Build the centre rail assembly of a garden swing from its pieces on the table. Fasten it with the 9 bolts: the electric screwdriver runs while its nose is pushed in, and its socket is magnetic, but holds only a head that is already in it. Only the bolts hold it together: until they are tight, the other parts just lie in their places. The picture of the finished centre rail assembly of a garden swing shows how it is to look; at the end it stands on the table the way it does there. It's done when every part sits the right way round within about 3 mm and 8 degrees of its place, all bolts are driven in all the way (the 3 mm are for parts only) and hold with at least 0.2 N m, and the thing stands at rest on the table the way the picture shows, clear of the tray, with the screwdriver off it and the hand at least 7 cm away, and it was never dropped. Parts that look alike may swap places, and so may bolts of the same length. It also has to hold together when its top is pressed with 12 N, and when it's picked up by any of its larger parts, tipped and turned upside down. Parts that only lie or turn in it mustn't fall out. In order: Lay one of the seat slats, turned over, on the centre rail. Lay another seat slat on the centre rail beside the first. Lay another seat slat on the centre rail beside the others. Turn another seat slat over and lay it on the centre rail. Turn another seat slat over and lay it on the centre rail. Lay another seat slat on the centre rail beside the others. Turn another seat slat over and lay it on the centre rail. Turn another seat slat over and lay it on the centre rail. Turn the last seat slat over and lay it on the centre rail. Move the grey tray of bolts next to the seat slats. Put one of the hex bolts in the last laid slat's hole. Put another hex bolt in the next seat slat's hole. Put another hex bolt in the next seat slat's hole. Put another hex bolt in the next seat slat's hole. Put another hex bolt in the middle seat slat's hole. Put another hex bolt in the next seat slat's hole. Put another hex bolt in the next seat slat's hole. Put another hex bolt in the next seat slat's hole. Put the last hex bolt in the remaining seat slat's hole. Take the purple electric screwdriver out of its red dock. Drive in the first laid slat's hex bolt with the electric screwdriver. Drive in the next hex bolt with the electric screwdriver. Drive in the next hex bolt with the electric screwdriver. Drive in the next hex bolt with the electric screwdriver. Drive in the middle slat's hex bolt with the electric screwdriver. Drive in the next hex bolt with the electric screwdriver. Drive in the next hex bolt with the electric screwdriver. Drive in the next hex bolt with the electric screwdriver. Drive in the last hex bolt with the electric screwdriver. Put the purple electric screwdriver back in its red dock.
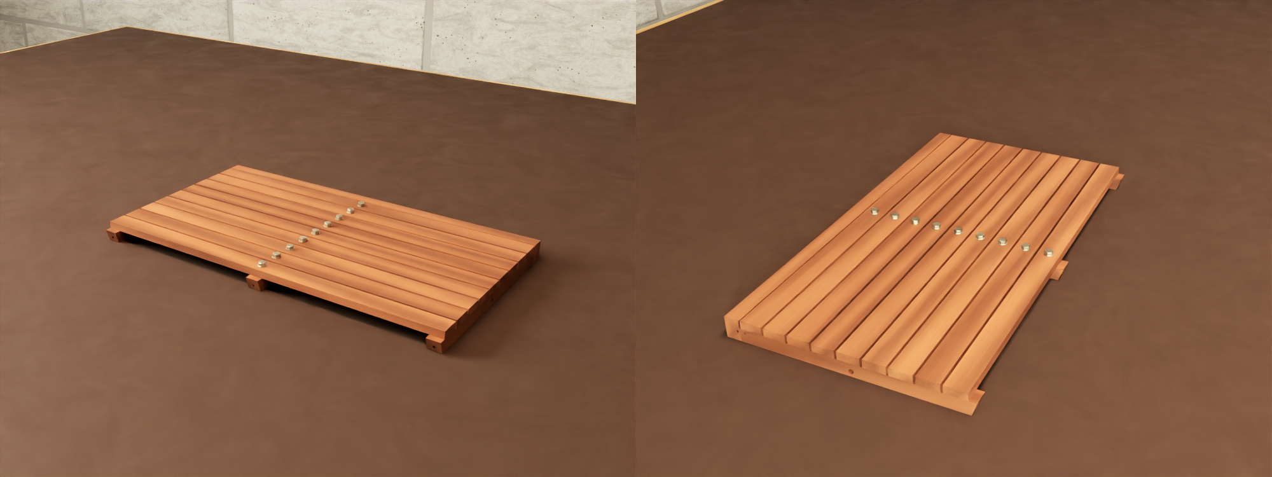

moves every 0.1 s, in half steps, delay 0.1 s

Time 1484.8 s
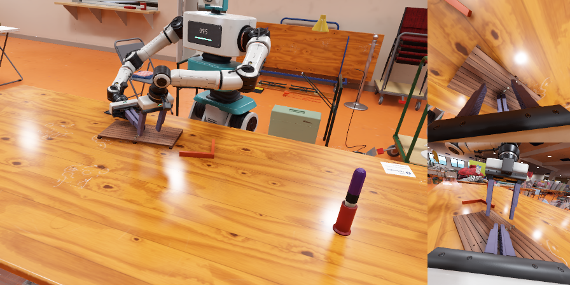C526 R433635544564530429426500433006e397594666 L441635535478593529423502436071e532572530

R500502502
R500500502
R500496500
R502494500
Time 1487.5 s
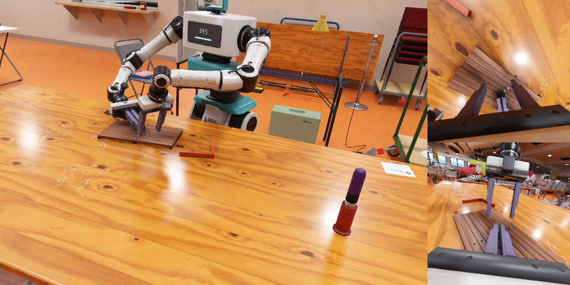C526 R433636544564530429425500433006e397594666 L441635535478593529423502436071e532572530

R500506498
hold
R500504500500500500514
R500504500500500500504
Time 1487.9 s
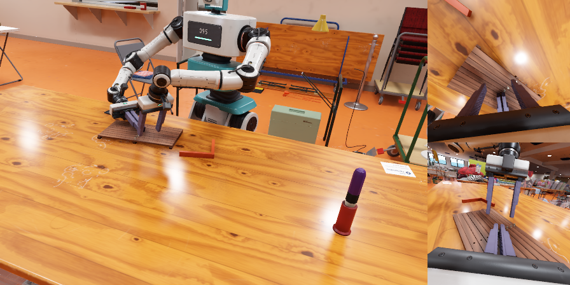C526 R433637544564530429425500433006e398595666 L441635535478593529423502436071e532572530

hold
hold
R500498500
R500488502
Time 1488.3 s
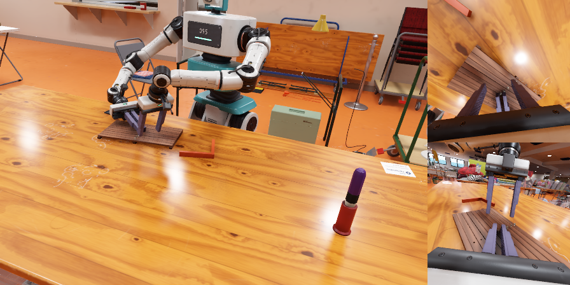C526 R433637544564530429426500433010e398595666 L441635535478593529423502436071e532572530

R498480502 L502500502
R498478502 L502500511
R498476502 L502500519
R498472502500498502500 L502500519
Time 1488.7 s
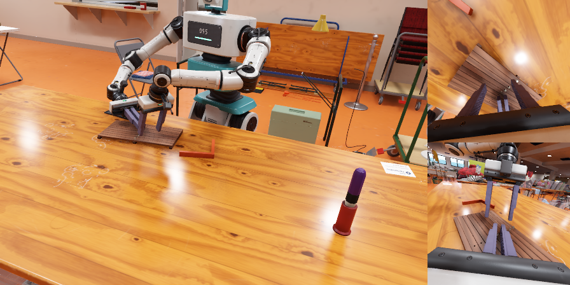C526 R432633544563530429425500433010e396593667 L441635536478593529423502436071e533572530

R495468503499498506500 L503500515
R494466509498496512500
R490472516496494522500e475462513
R485484521493490533500 L500500500
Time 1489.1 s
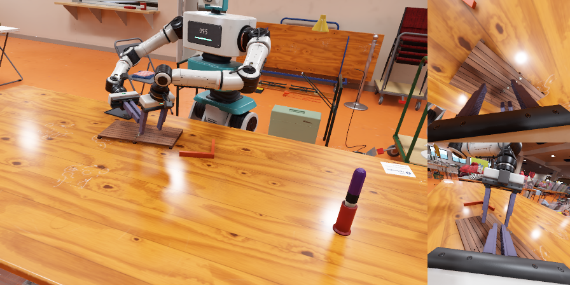C526 R431626546563534430427493432010e393589668 L441635539478593529423502436071e534572530

R484496527491484541500
R484504529491482543500
R482508529491480545504
R482506529493478545500
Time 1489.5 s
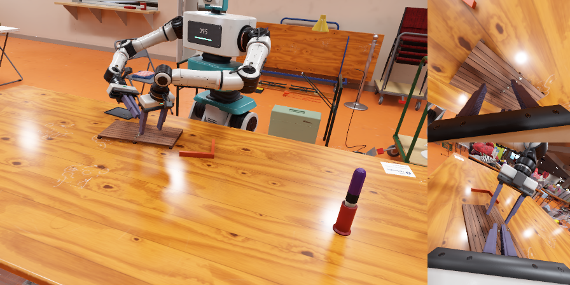C526 R428625552558548434442467426010e388580672 L441635539478593529423502436071e534572530

R482506529493476543500
R480506528493476543500
R481508533495474542497
R479506532495472542500
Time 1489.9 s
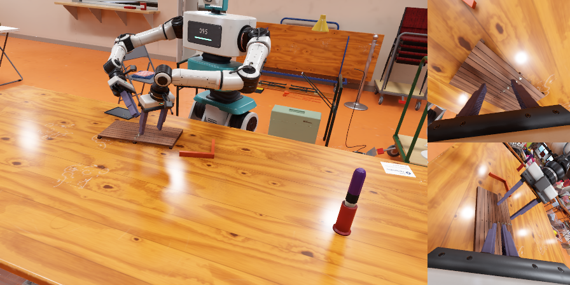C526 R424626558550563440471447420014e385573674 L441635539478593529423502436071e534572530

R479506530498470540500
R479506530498468538500
R479506530498468538500
R479506532498468538500
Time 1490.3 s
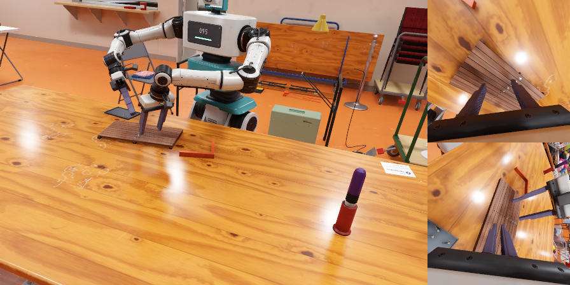C526 R419627565541576449508441419011e383568676 L441635539478593529423502436071e534572530

R479504532501466537500
R479506530503464535500e495474495
R480506528503462533505
R479504530503462533500
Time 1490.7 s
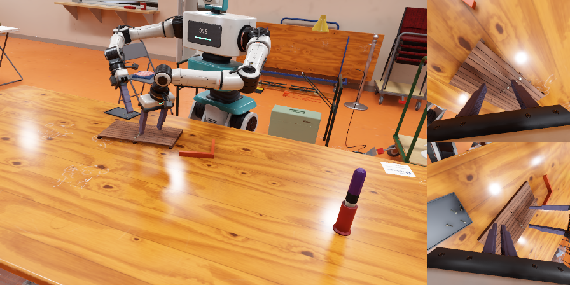C526 R415629572531586459545449427011e382563676 L441635539478593529423502436071e534572530

R479502532504462531500
R479502532506460530500
R479504532508460530497
R479504532508458528500
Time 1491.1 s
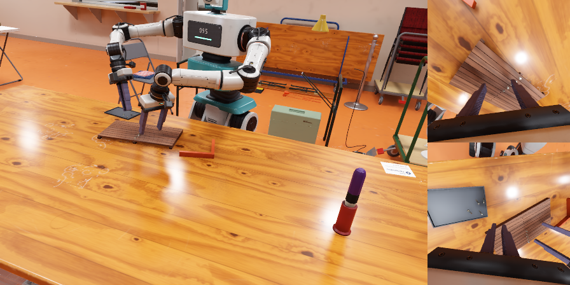C526 R410630580520593470576466444016e382559675 L441635539478593529423502436071e534572530

R479504532509458526500
R479504532511458525508
R479504532512458523500
R479506532512458521500
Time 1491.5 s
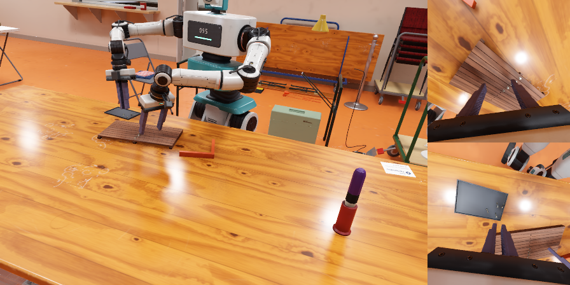C526 R406631587509598481595486471013e381557673 L441635539478593529423502436071e534572530

R480506528512462519500
R485508523511470515500
R488510518510478512500
R494512511505488507500
